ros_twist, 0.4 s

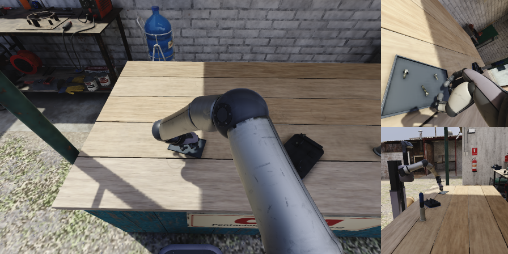R 505 3 24, -4 -3 -100, 48 -88 0, 9, tips 14 24 91, 14 55 92, 5 37 62, -9 34 56. Base. Head 0 50. Camera 128 0 604, 64 0 -77, 0 -100 0

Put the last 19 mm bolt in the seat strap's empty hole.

twist: {linear: {x: 0.006, y: 0.032, z: -0.005}, angular: {x: 0.02, y: -0.05, z: -0.01}}
gripper: {position: 0.008}
thumb: {thumb_x: 0.000, thumb_y: 0.000, thumb_z: 0.000}
index: {index_x: 0.000, index_y: 0.000, index_z: 0.000}
middle: {middle_x: 0.000, middle_y: 0.000, middle_z: 0.000}
ring: {ring_x: 0.000, ring_y: 0.000, ring_z: 0.000}
cmd_vel: {linear: {x: 0.000, y: 0.000}, angular: {z: 0.000}}
head: {pan: 0.00, tilt: 0.00}
